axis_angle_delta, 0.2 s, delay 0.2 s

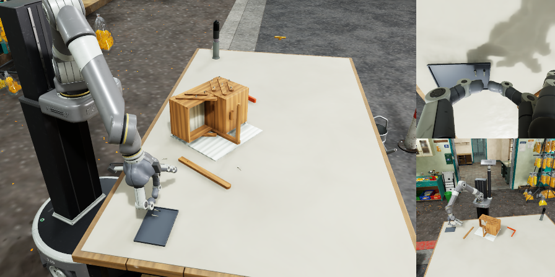R 601 -250 52, 17 16 -97, -26 96 11, 6, tips 0 -16 158, 30 125 157, 0 14 160, -30 124 157. Base. Camera 1168 -934 855, -40 73 -55, 88 48 0

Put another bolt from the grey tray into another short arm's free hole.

position: 0.5 -2.2 -2.7; rotation: 0.90 -0.43 0.08 1.1; gripper: 0.6; thumb: 0.0 0.1 0.0; index: 0.0 -0.1 0.0; middle: 0.0 0.0 0.0; ring: 0.0 0.1 0.0
base: 0.0 0.0 0.0
